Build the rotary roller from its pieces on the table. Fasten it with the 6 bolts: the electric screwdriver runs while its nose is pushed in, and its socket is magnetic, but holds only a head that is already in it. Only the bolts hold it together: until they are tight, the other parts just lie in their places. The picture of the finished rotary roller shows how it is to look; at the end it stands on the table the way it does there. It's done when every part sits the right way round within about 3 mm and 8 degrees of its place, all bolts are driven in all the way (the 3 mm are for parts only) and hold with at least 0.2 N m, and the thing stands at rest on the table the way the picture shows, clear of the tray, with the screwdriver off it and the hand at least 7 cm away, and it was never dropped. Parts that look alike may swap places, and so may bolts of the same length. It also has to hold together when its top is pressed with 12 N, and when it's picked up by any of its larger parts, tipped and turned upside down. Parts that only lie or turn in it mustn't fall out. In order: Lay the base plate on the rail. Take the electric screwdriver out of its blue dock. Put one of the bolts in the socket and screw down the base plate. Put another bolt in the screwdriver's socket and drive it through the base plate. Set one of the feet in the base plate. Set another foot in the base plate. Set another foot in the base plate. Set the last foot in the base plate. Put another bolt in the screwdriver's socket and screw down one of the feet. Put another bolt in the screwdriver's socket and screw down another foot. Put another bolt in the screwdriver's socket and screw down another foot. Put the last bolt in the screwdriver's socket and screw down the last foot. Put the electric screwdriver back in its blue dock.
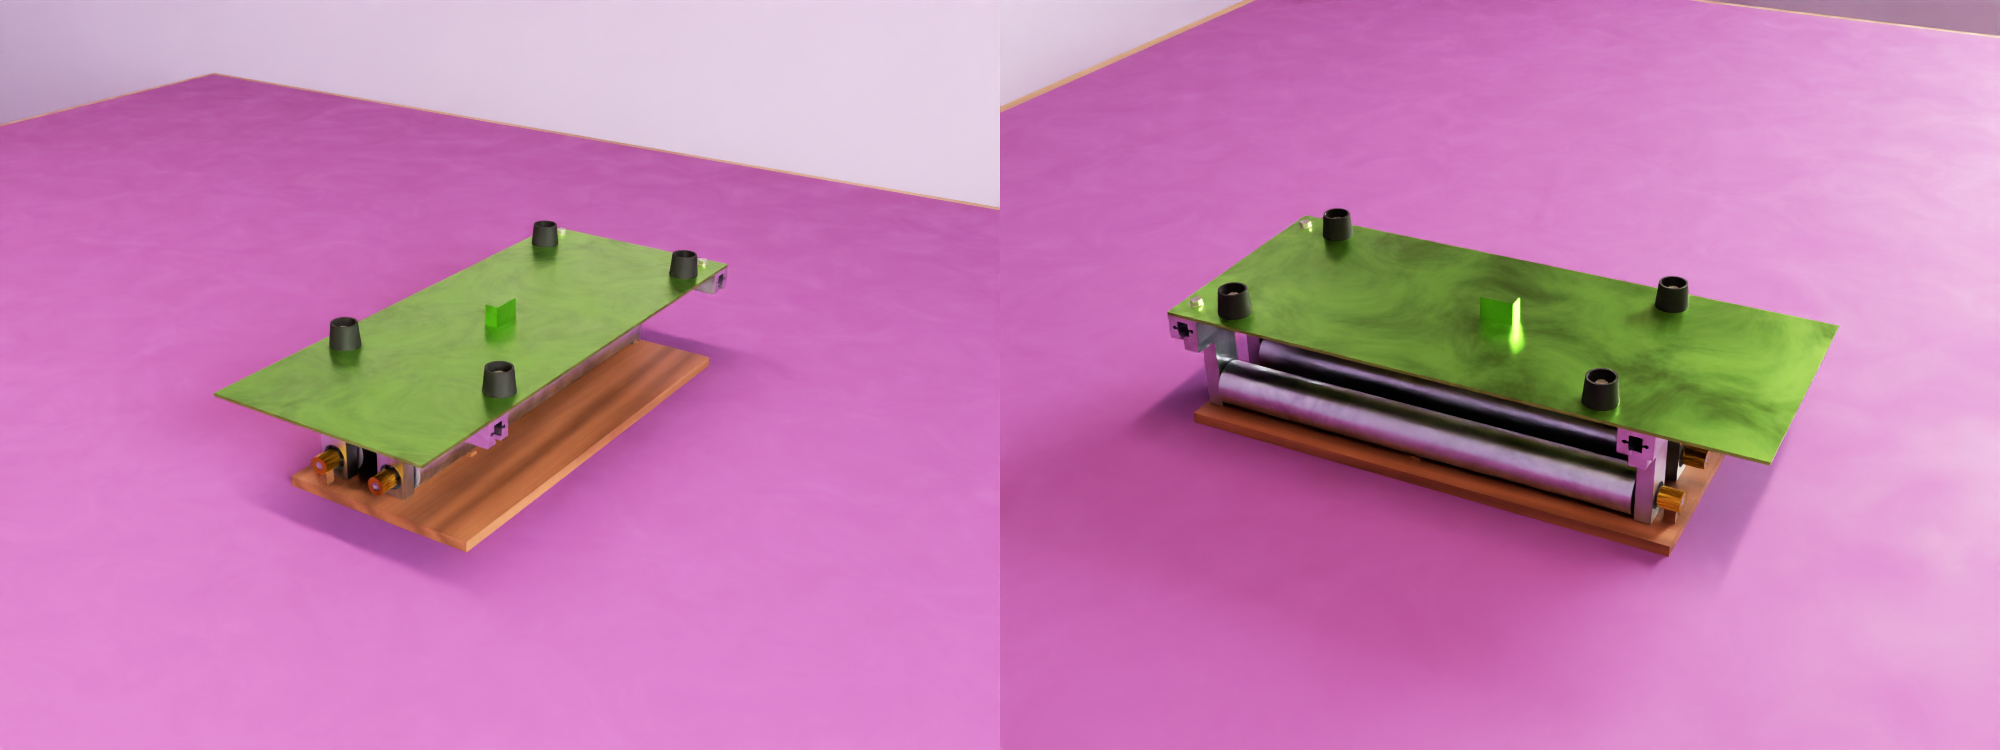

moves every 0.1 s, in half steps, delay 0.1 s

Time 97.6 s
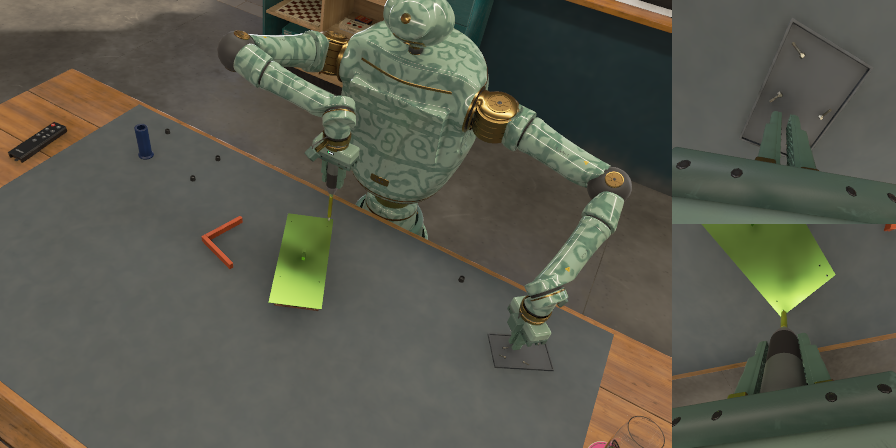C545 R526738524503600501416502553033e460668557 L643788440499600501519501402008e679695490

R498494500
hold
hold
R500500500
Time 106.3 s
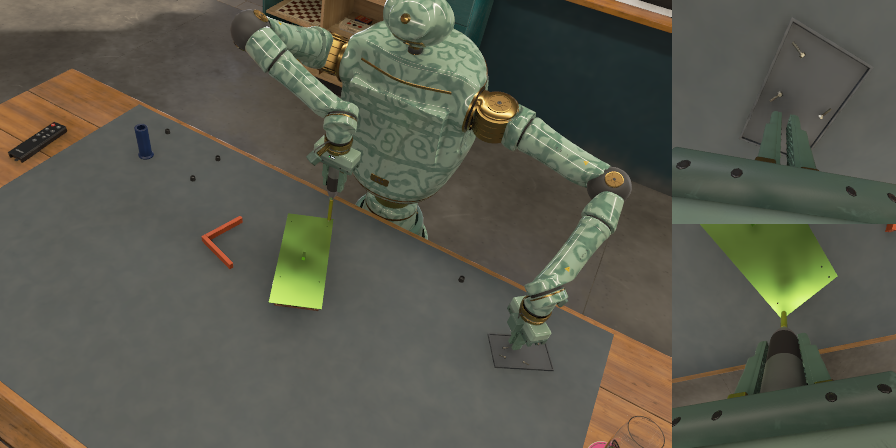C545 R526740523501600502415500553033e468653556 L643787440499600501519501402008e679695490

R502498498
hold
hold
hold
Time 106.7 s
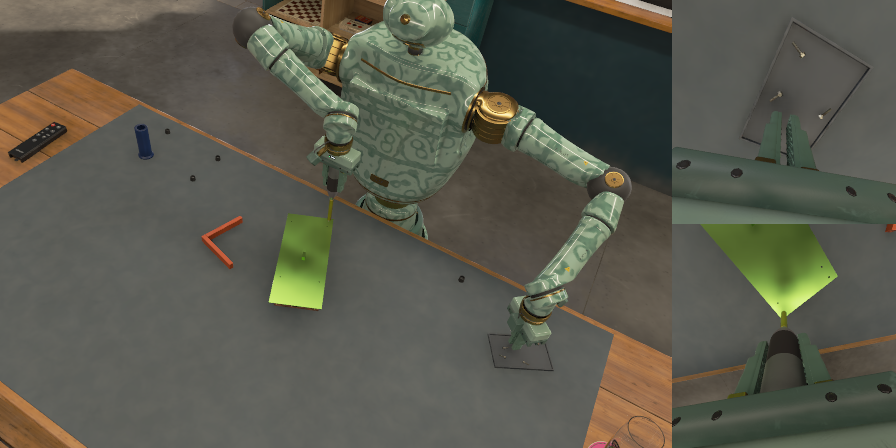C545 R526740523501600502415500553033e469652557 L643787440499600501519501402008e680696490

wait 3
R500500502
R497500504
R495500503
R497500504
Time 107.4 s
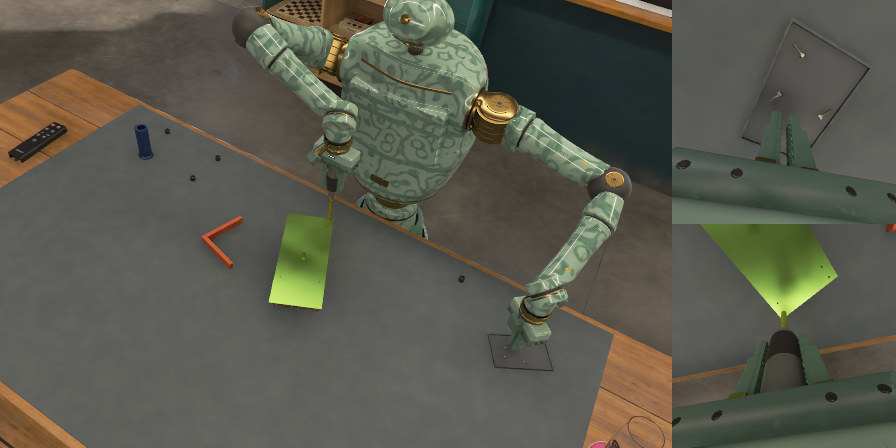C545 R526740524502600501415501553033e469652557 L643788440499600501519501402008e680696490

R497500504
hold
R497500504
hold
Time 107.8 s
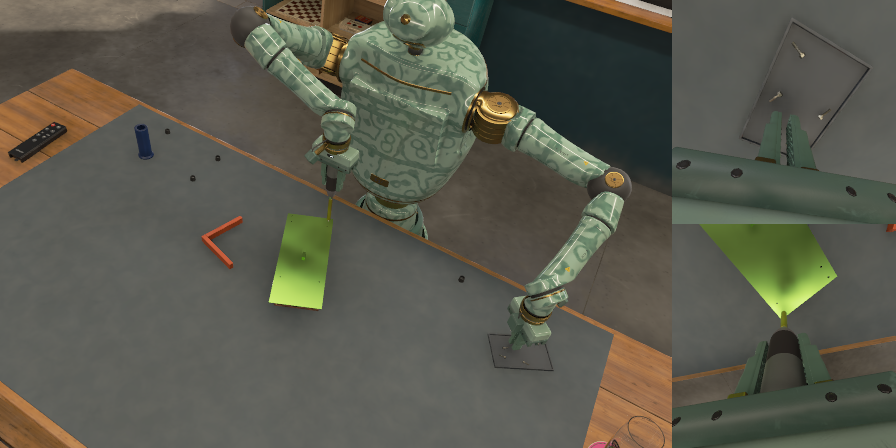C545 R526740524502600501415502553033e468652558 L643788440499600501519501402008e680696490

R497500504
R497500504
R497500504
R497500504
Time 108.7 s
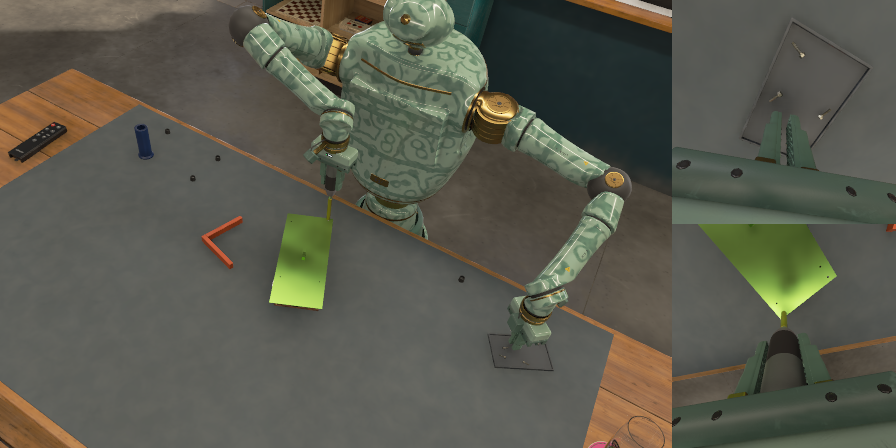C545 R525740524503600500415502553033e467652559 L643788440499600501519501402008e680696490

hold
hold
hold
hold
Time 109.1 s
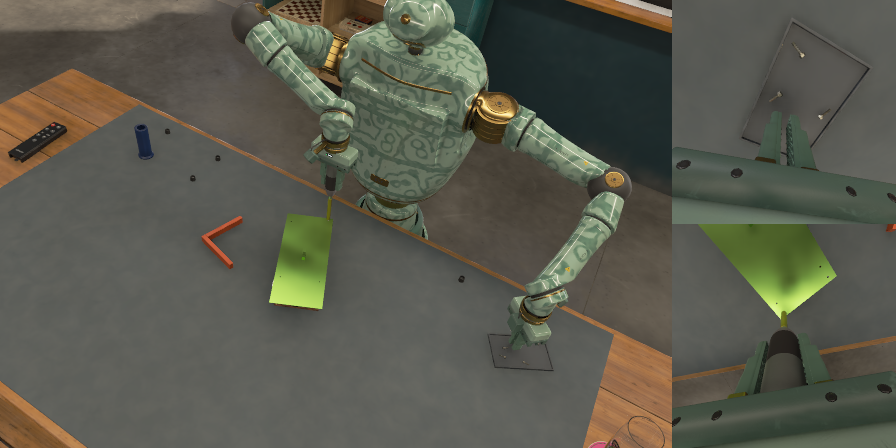C545 R525740524503600500415502553033e468650559 L643788440499600501519501402008e679696490

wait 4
R500502502
R502504498
R505506497
hold
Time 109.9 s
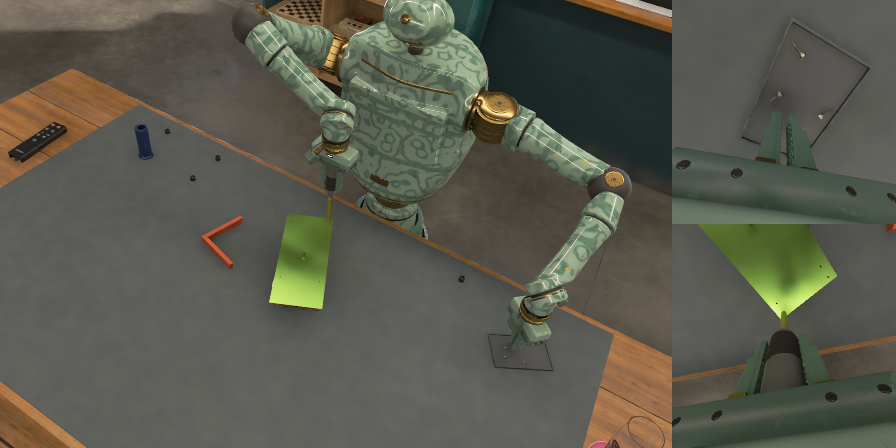C545 R525741524503600501416502553033e469650559 L643787440499600501519501402008e679696490

R502506500
hold
hold
R500506500
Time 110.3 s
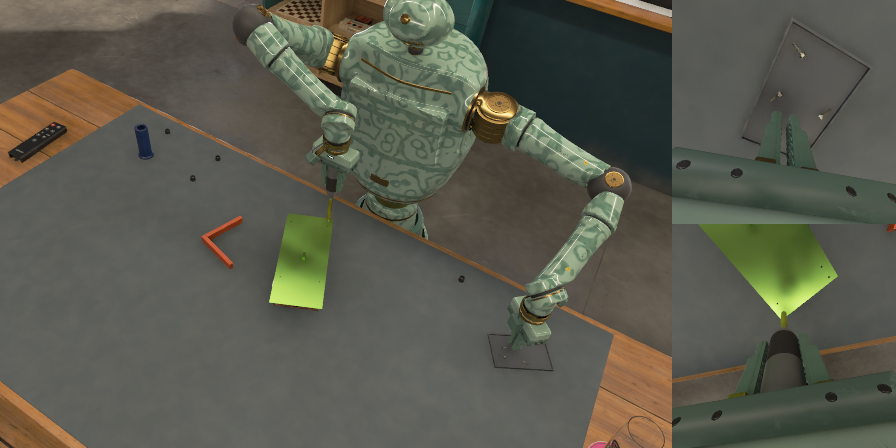C545 R526741524502600501415501553033e469651558 L643787440499600501519501402008e679696490

hold
hold
hold
hold
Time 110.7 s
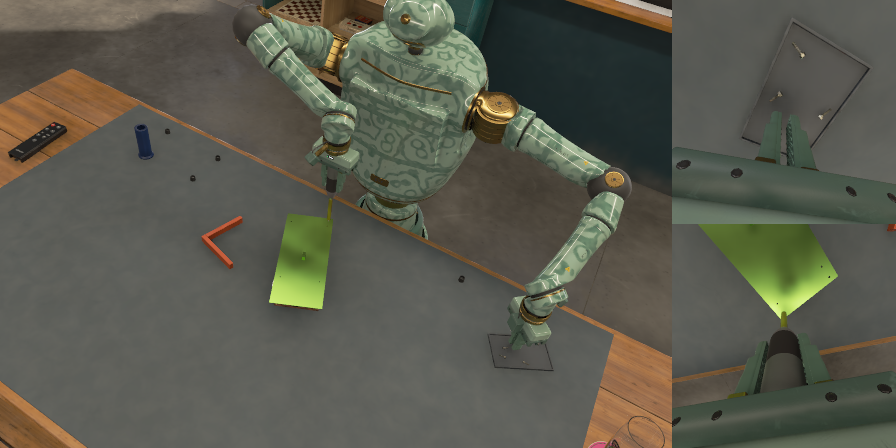C545 R526741524502600501415501553033e469651557 L643788440499600501519501402008e679696490

hold
Re504496499
R500506502
hold
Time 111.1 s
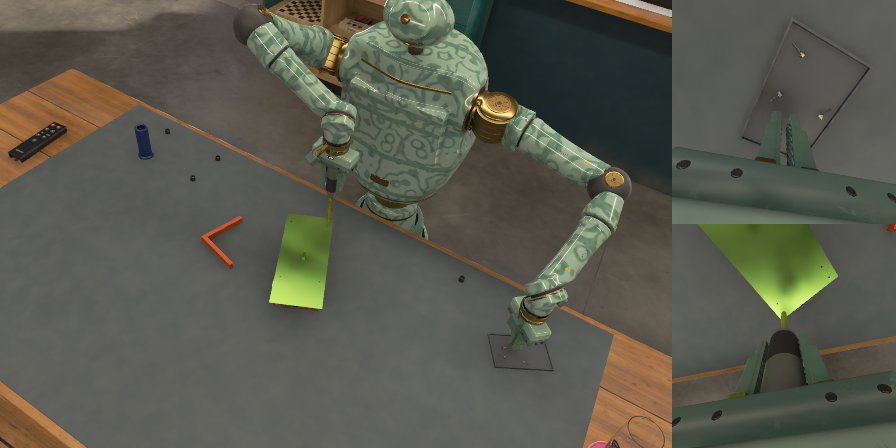C545 R526741524502600501415501553033e470650557 L643787440499600501519501402008e679696490

hold
R500506500
hold
hold
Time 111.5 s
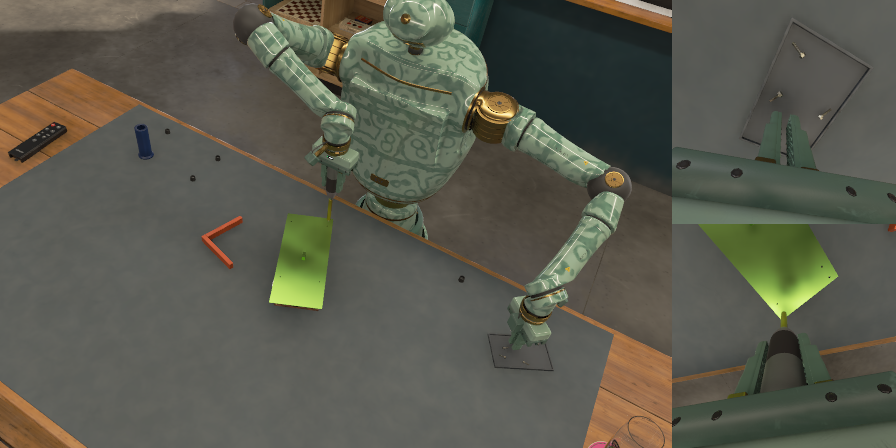C545 R526742524502600501415501553033e470650558 L643788440499600501519501402008e679696490

hold
R500506500
hold
hold
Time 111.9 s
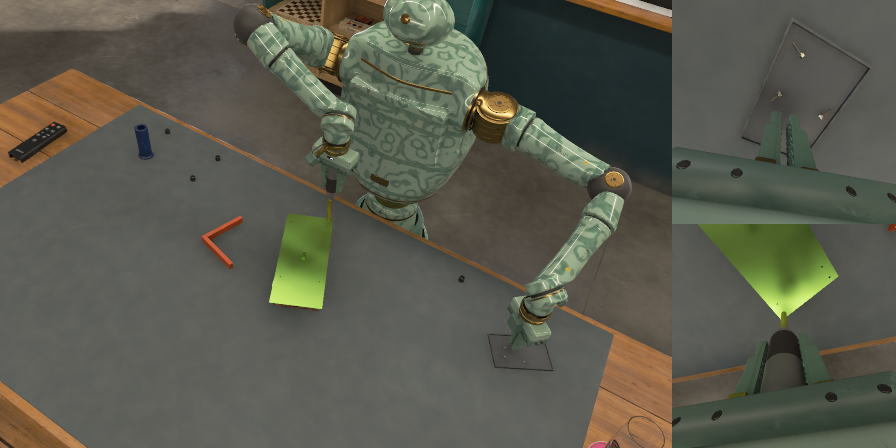C545 R526742524502600501415501553033e470650557 L643787440499600501519501402008e679696490

R502506502
hold
hold
R500506500
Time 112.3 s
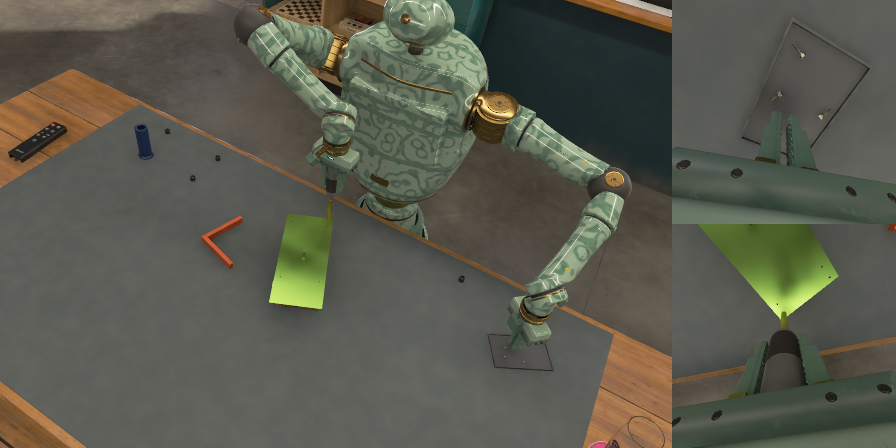C545 R526742524502600501415501553033e470650557 L643787440499600501519501402008e679696490

hold
hold
hold
R500508500
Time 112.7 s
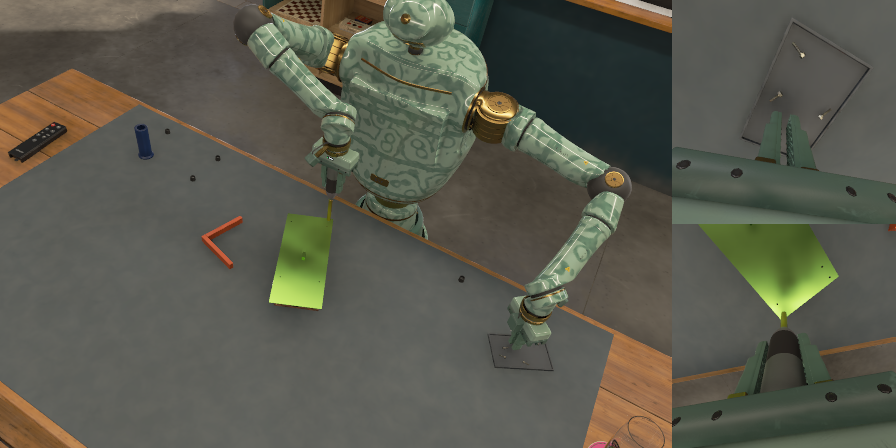C545 R526742524502600501415501553033e470650557 L643787440499600501519501402008e679696490

hold
R500506502
hold
hold
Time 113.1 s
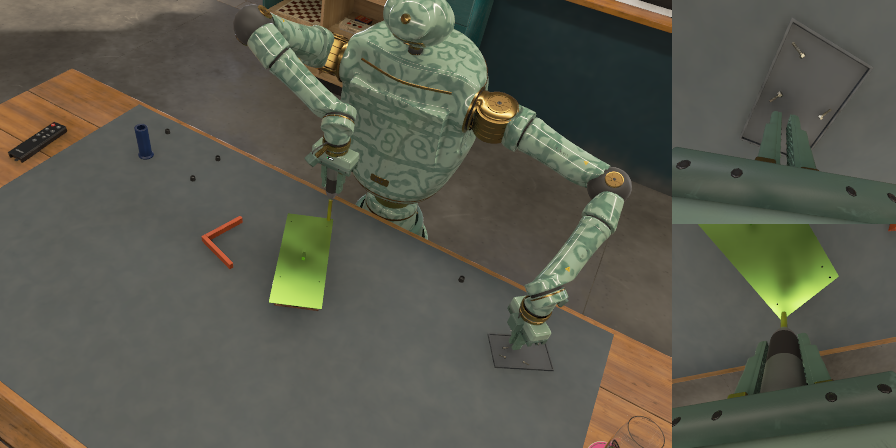C545 R526742524502600501415501553033e470650557 L643788440499600501519501402008e679696490

R500506500
hold
R500508500
hold
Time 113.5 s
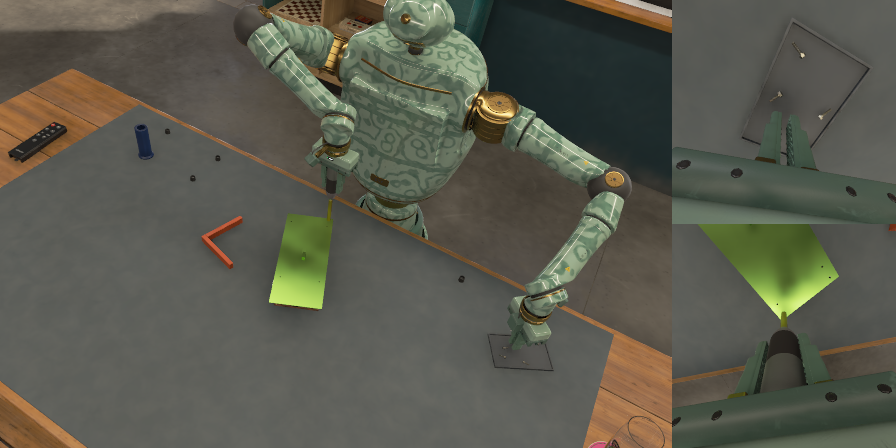C545 R526742524502600501415501553033e470651557 L643787440499600501519501402008e679696490

hold
hold
hold
hold
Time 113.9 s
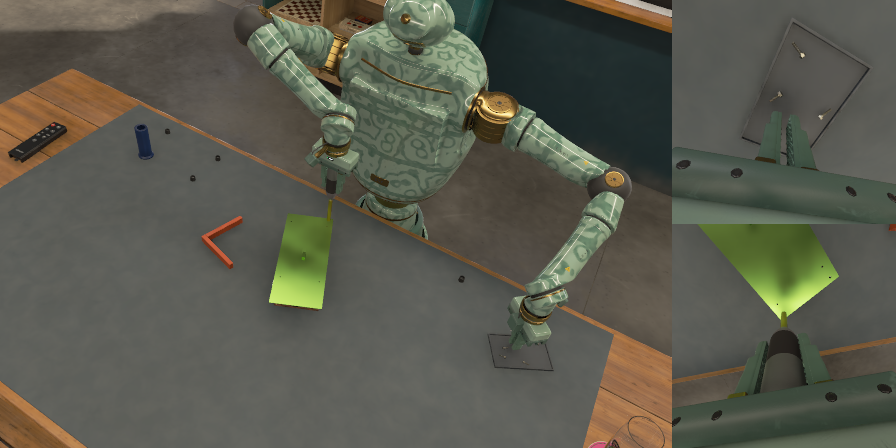C545 R526742524502600501415501553033e470651557 L643787440499600501519501402008e679696490

hold
hold
hold
hold
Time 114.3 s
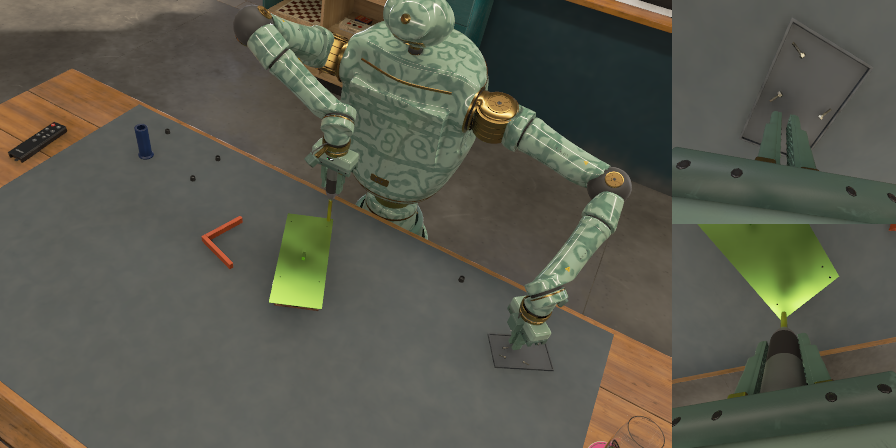C545 R526743524502600501415501553033e470651557 L643787440499600501519501402008e679696490

hold
hold
hold
R500506502
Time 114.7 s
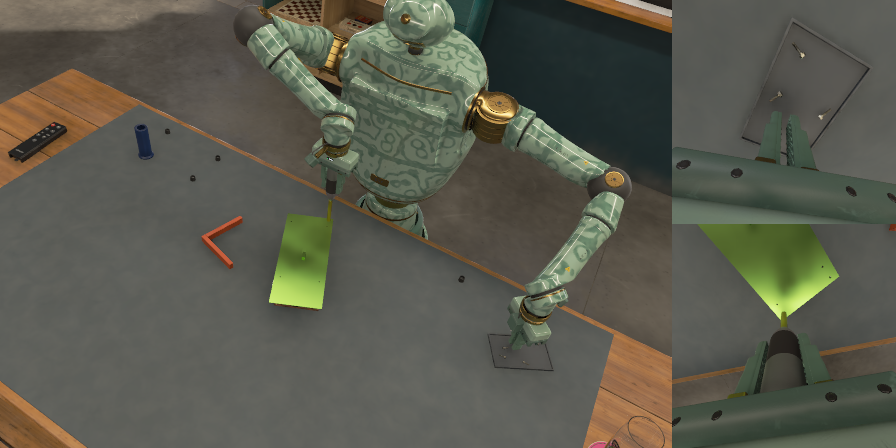C545 R526743524502600501415501553033e470651557 L643787440499600501519501402008e679696490

hold
R500506500
hold
hold
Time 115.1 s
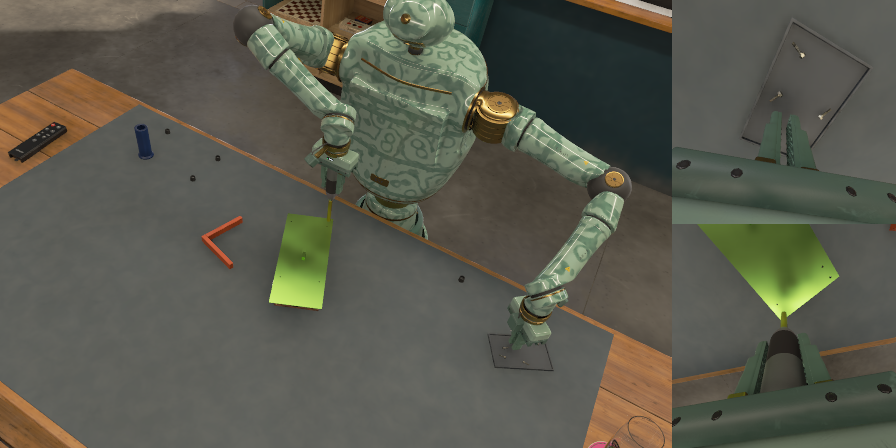C545 R526743524502600501415501553033e470651557 L643787440499600501519501402008e679696490

hold
R500508502
hold
R500506500
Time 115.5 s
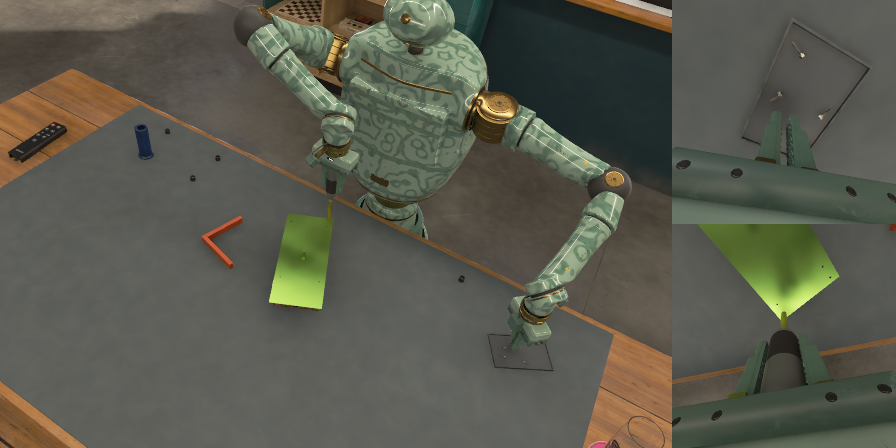C545 R526743524502600501415501553033e470651557 L643787440499600501519501402008e679696490

R500506500 L498500500
L496500499
L494502499
L492502499
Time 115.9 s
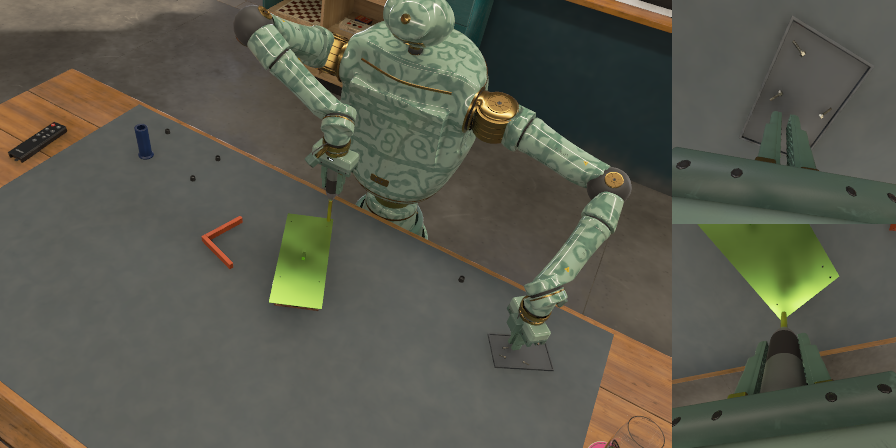C545 R526743524502600501415501553033e470651557 L643788440499600501519501402008e679696489

L492504499
L494506501
L496506501
L498506502
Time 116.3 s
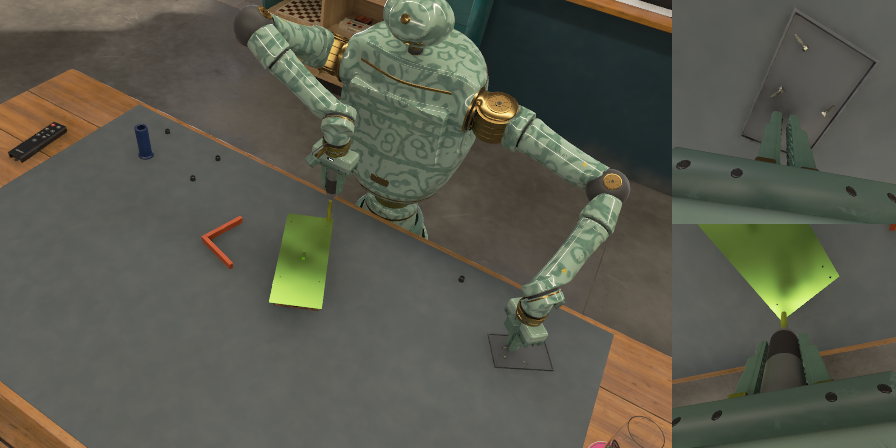C545 R526743524502600501415501553033e470651557 L642789440499600501519501402008e678696488

L498508500
L500508500
L500508500
L500508500
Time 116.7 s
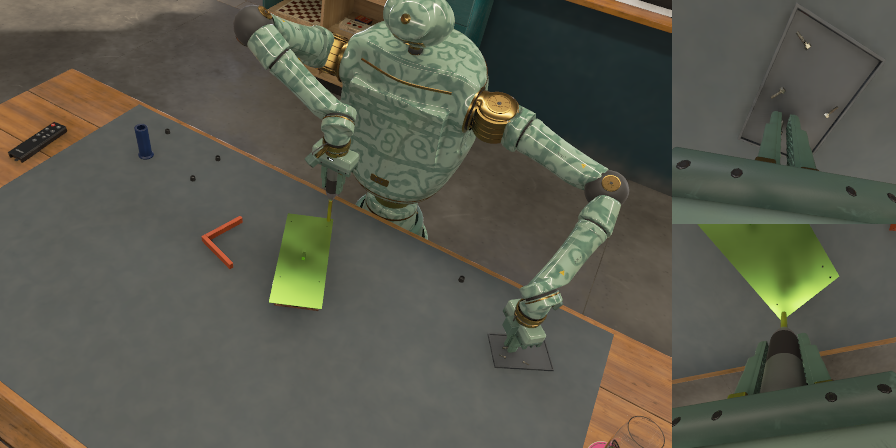C545 R526743524502600501415501553033e470651557 L641790440499600501519501402008e678697488

L500508502
R500508500 L500500500
hold
hold
hold
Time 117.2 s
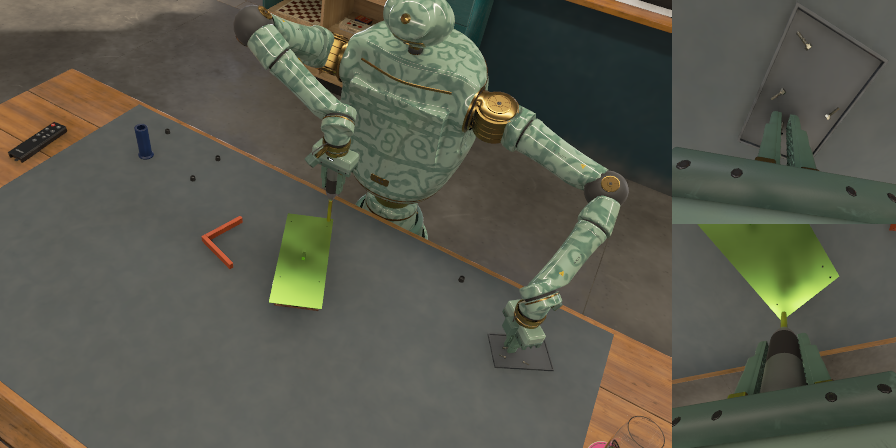C545 R526743524502600501415501553033e470651557 L641791440499600501519501402008e677697488

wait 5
R500506500
hold
L500500500500500500492
hold
hold
hold
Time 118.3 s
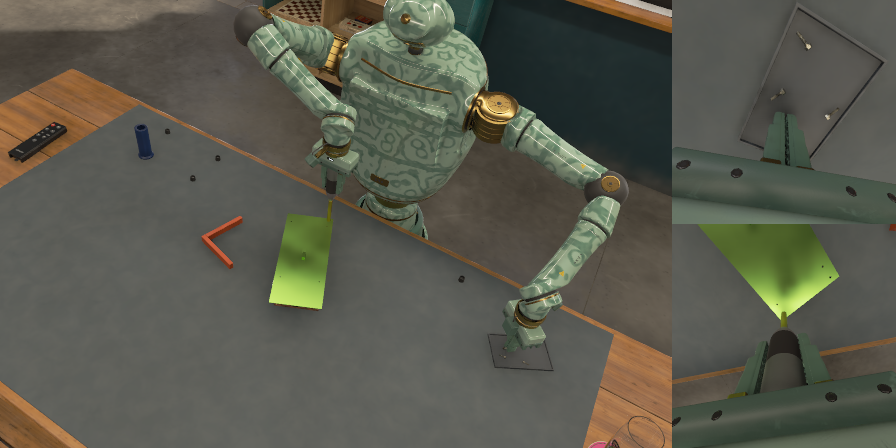C545 R526743524502600501415501553033e470651557 L641791440499600501519501402002e678697488

hold
hold
hold
hold
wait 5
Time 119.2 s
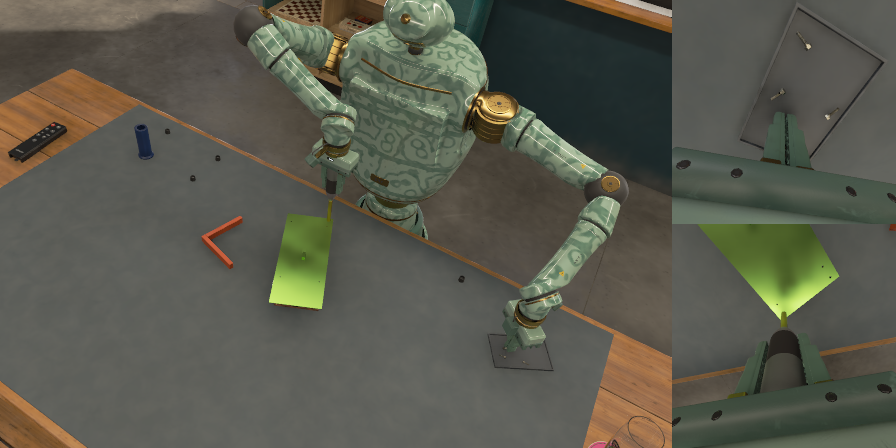C545 R526743524502600501415501553033e470651557 L641791440499600501519501402002e677697488

hold
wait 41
R500500500
R500494500
R498494500
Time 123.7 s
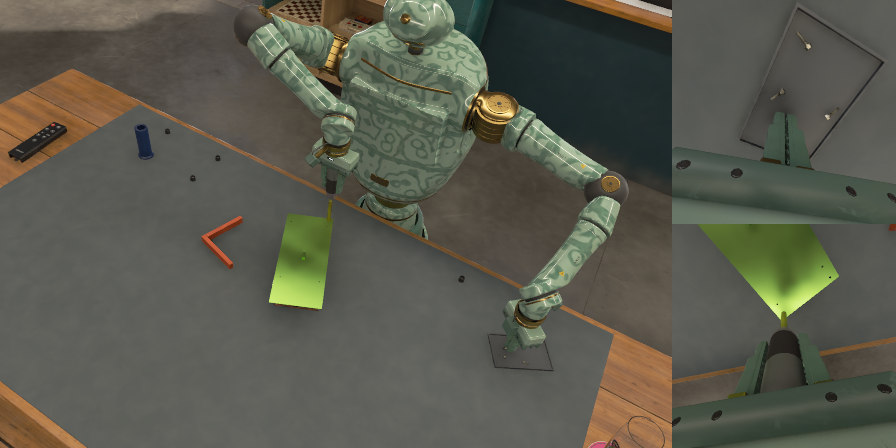C545 R526742524502600501415501553033e470651557 L641791440499600501519501402002e678697488

R500494502 L500498500
R500492500 L500486500
R502488500 L495474503
R502482500 L478468513503504505500
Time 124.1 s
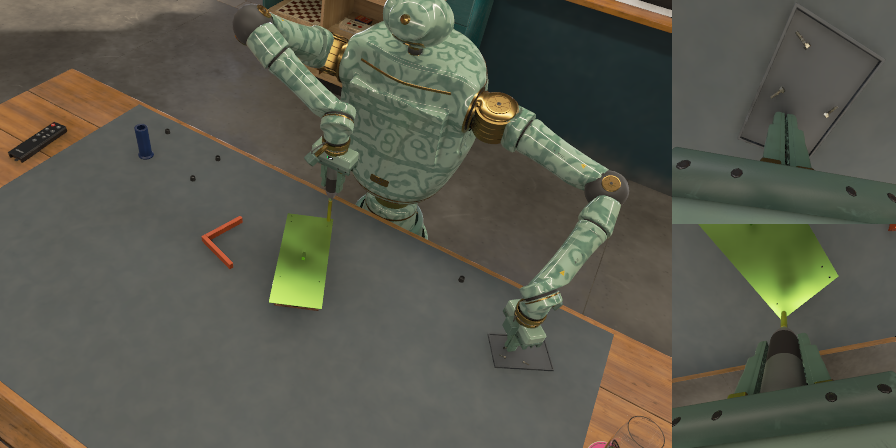C545 R526741524503600501415502553033e470650558 L641789440499600501519501402002e678697488

R502480502 L452468521507510509500
R500478502 L429470527510518514500
R498474500 L414470533513522518500
R498462489497502495500 L405470537513524520500
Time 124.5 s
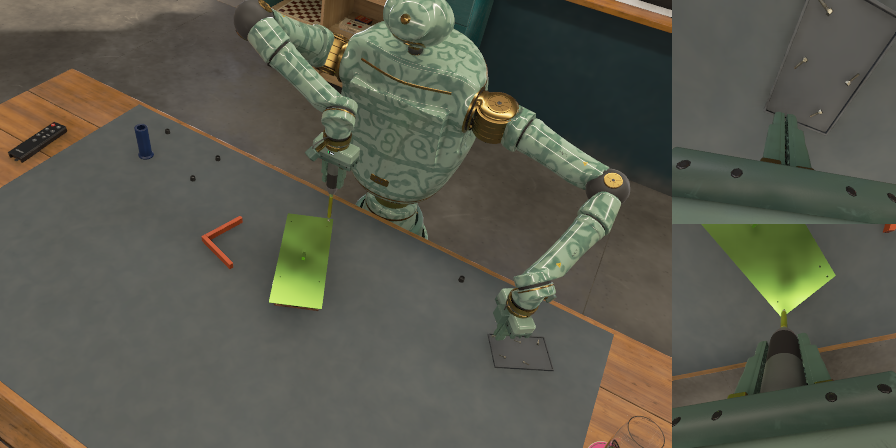C545 R526737524502600501415501553033e470648559 L630783444492599506509507401002e678696488

R498454477492502489500 L404470539511524522500
R493458468488502484500 L403472539511524522500
R488468462488504484500 L402472541510524524500
R488472460486504484500 L402474541508522524500
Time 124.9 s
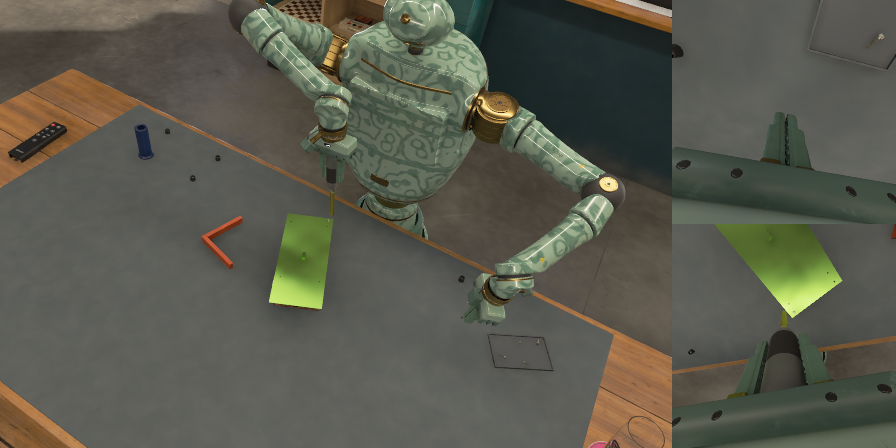C545 R525729519511599495417512554033e466647564 L610777452479596517490515402002e674696484

R491472458487504482500 L404474539508522524500
R490474460487502482500 L404474539508522526500e466502474
R488474460487504482500 L407474538506522525500
R490474460487504482500 L406472540506520525500
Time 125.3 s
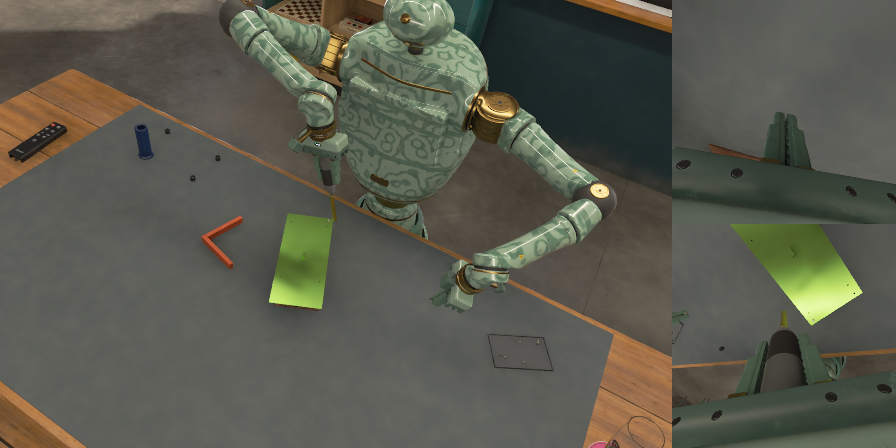C545 R522724510523596486420527554033e460652568 L590772460466590526472517406002e668698479

R490474460489504482500 L406472543506520527500
R490476460488502484500 L406470541504520527500
R491476458486502484500 L406470541503520529500
R494482463487504482500 L406468540503520529500
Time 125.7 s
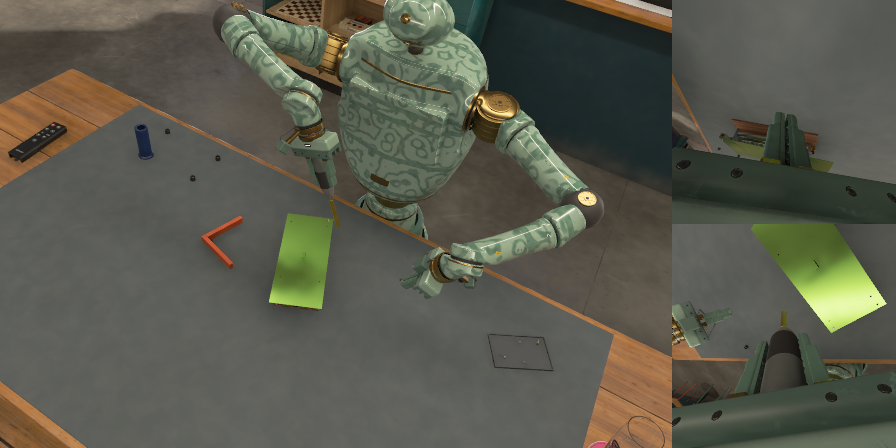C545 R520718501534591477426541553033e456657571 L570767468455582535455513412002e660700474

R497488467489504482500 L407468538501518529500
R501494470490502486500 L409472536502516527500
R503502472492502489500 L413478535502514527500
R508510475 L431482527500512522500
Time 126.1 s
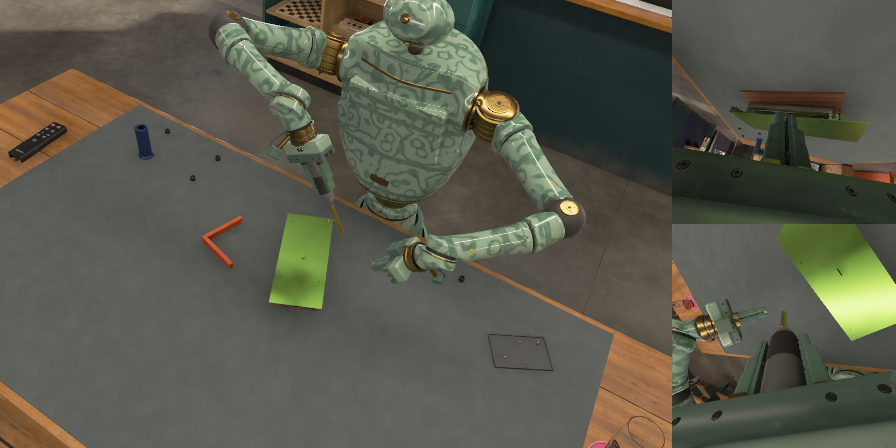C545 R519716494543585470432553551033e453662571 L550761476445572543442505419002e650704470

R512516478 L450486520499508516500
R515518484498500500500 L474492510
R512518490 L493498505499500504500
R511520494 L500498502500500502500
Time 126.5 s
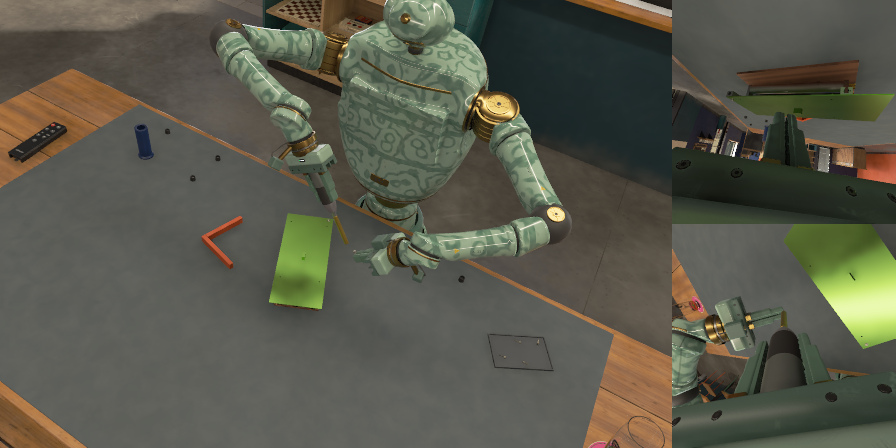C545 R521720490545583468434555551033e454666567 L541759479441566546438499422002e643708469

R511520494
hold
R502502500 L502500500
hold
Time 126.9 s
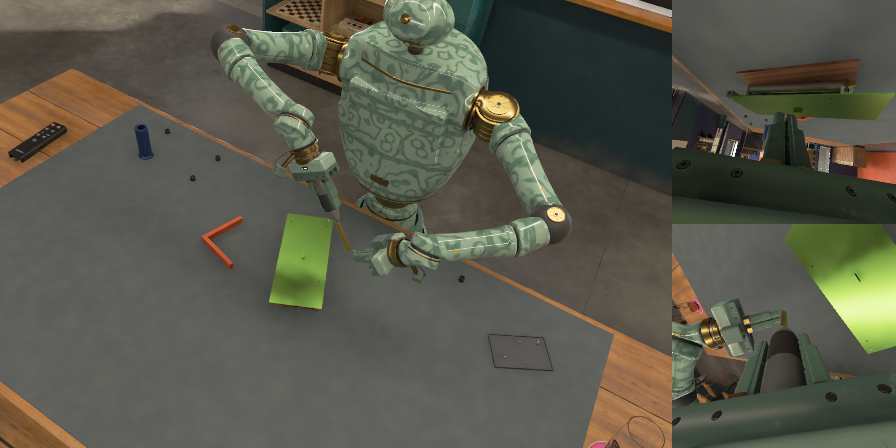C545 R523724488545583468434555551033e455667565 L541759479440566546438499422002e643708469

hold
hold
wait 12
R509498506
R516500511
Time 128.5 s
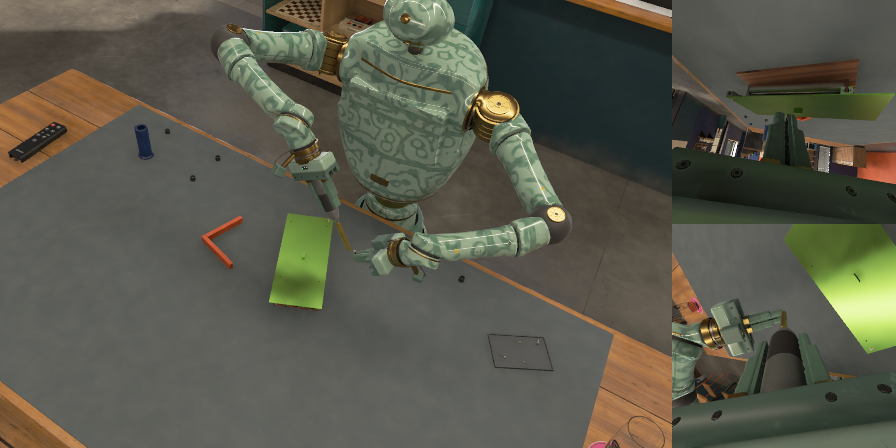C545 R523724489545583468434555551033e455667565 L541759479441566546438499422002e643708469

R517502509
R512504504500500498500
L500498500
hold
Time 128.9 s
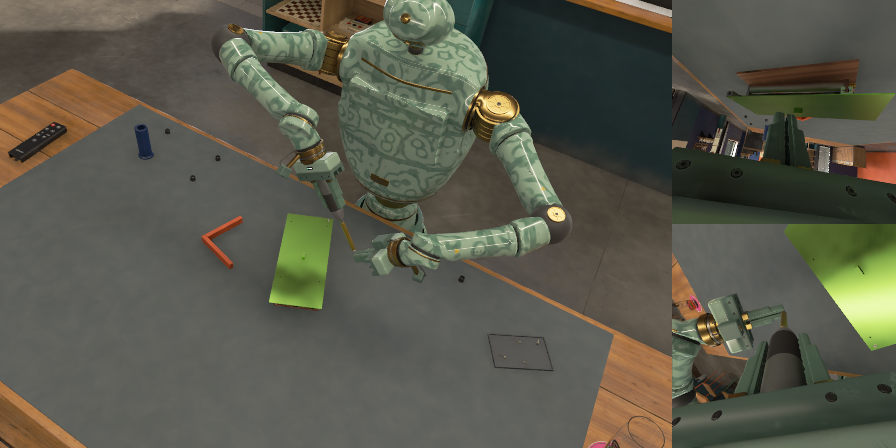C545 R526725490546583468434556551033e455667564 L541759479441566546438499422002e643708469

hold
L502498502
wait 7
R502498500
R502500500
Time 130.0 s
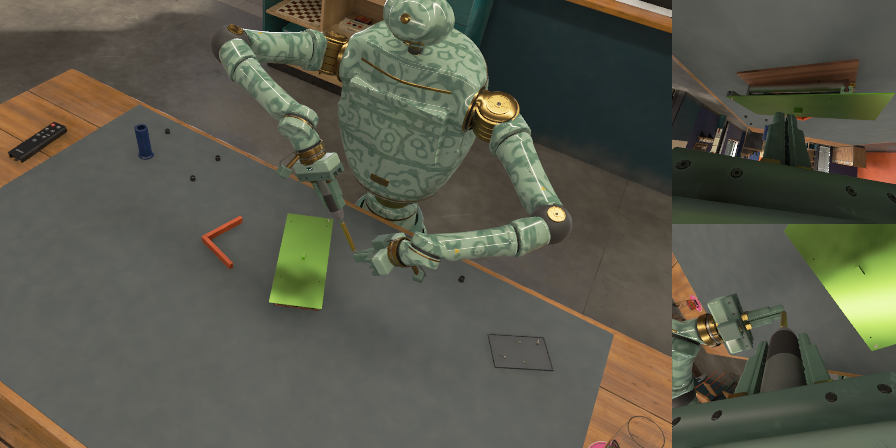C545 R526725490546583468434556551033e455667564 L541759479441566546438499422002e643708469

R504502501
R504504501
R504502501491484507500
R504500501479462515500
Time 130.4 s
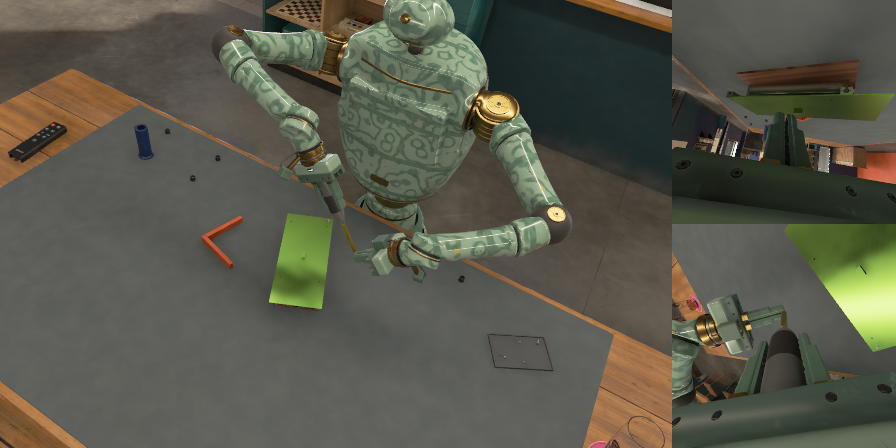C545 R526726489546583468434556550033e455668563 L541759479441566546438499422002e643708469

R502500500472446522500
R502500500470444521500
R502502500472446520500
R502500500474450520500e499514496
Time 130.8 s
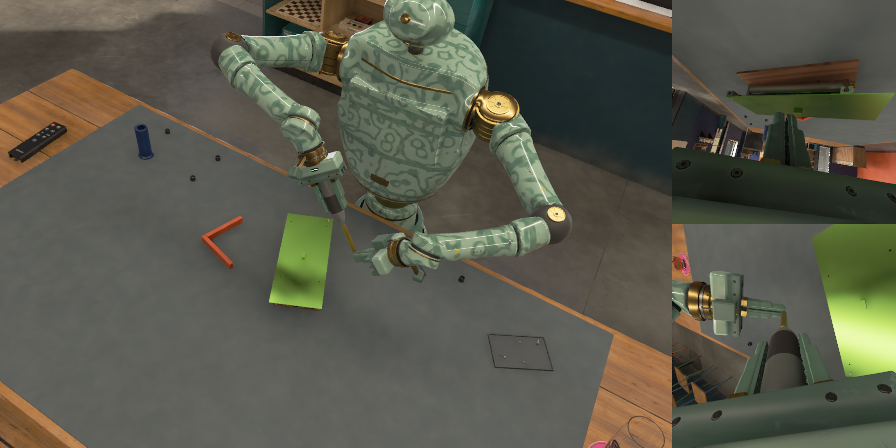C545 R527726490545583468414550511033e455672563 L541759479441566546438499422002e643708469

R502500500491480509500 Le498494498
R502500500511522492500
R500500500526550480500
R500502500530556479500
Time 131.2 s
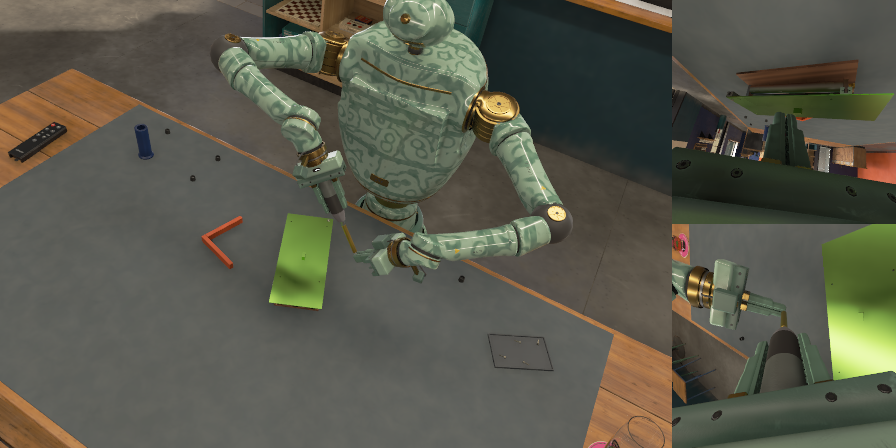C545 R527726490545584469413549507033e455673562 L541759479441566546438499422001e643707469

R500500500530558479500
R500500500530558479500
R500498502530556479500
R502498502530554480500
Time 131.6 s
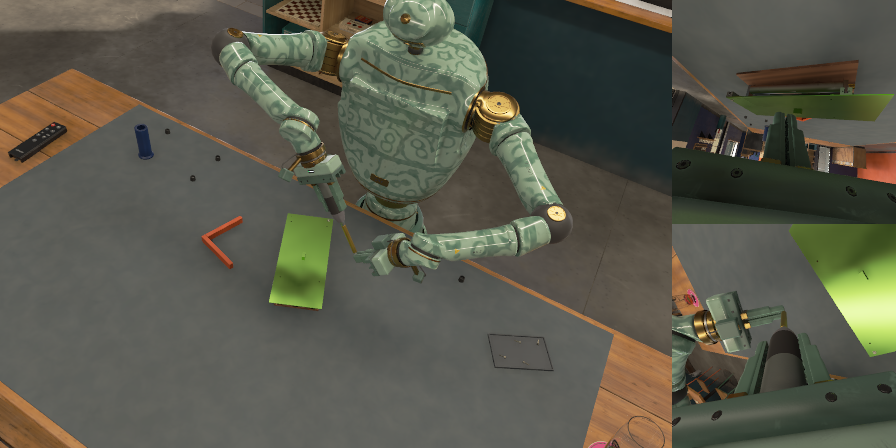C545 R526726489546583468434556551033e455669563 L541759479441566546438499422002e643707469

R502498502516534488500
R502498500500502500500
R500498500493488505500
R500500500
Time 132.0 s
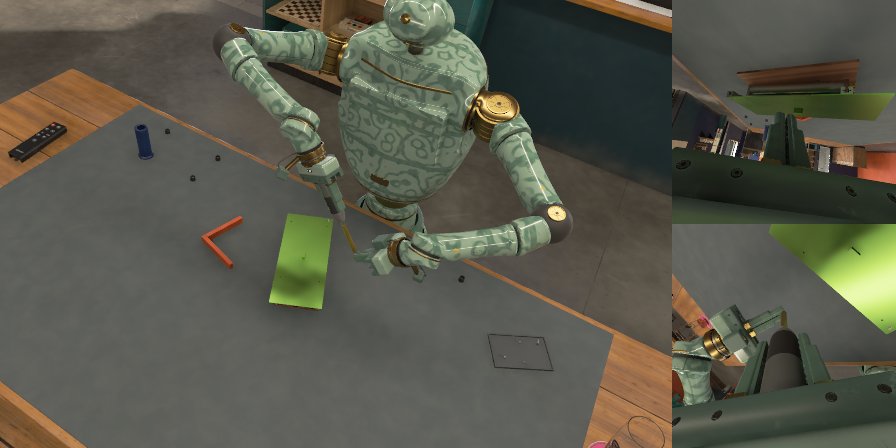C545 R526726489546583468447554565033e456666563 L541759479441566546438499422001e643707469

hold
hold
hold
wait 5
L500498502500500500517
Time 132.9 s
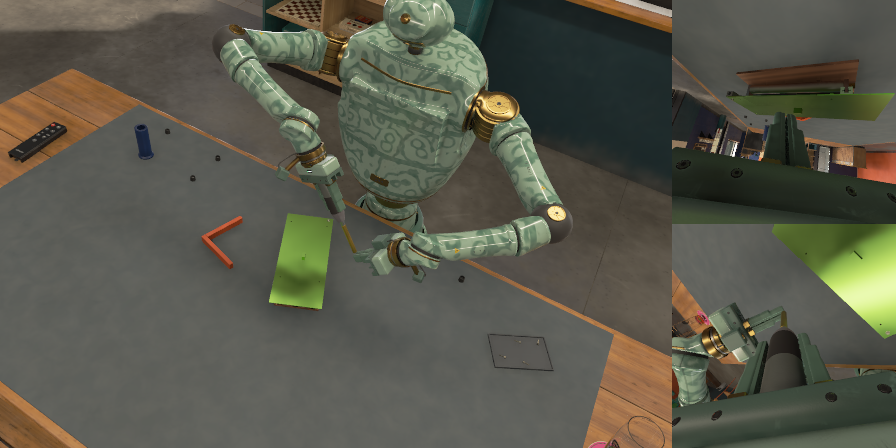C545 R526726489546583468446555563033e456667563 L541759479441566546438499422001e643707469

hold
hold
hold
hold
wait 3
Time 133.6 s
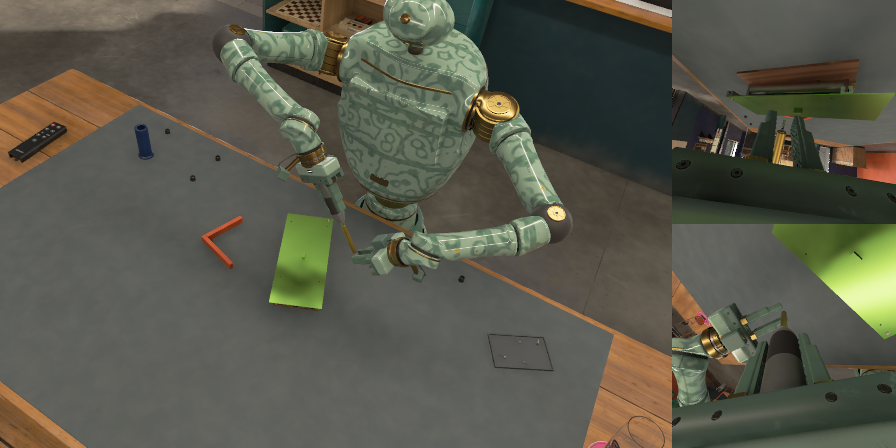C545 R526726489545583468445555564033e456667563 L541759479441566546438499422018e643707469

hold
hold
hold
hold
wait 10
